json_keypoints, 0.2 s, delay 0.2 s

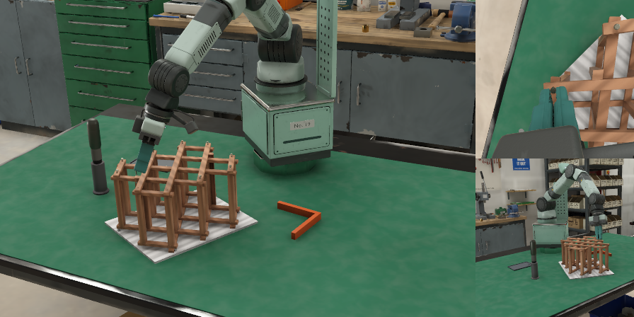R 507 357 222, 38 4 -92, -28 -95 -16, 6. Camera 738 1894 896, -27 -88 -40, -95 31 -3
{"arm": {"points": [461.5, 352.0, 333.1, 511.0, 369.5, 224.4, 503.9, 345.0, 220.3]}}

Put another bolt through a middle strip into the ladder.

{"arm": {"points": [457.2, 366.1, 320.2, 510.1, 380.2, 212.9, 504.5, 361.3, 209.5]}}
